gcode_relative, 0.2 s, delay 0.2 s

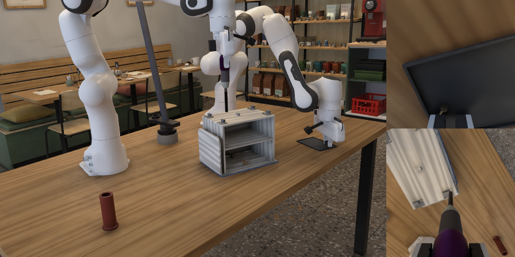R 467 -94 1174, 1 2 -100, 78 -63 0, 36. L 625 375 779, 0 -1 -100, -82 57 0, 10. Camera 1325 -1063 1343, -70 65 -30, 69 72 -6

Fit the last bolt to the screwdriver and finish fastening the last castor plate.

T1 G91 G1 X0.0 Y0.0 Z0.0 A0.0 B0.0 C0.0 S26.7
T2 G91 G1 X2.4 Y-1.7 Z7.4 A0.0 B-0.1 C-9.7 S10.0
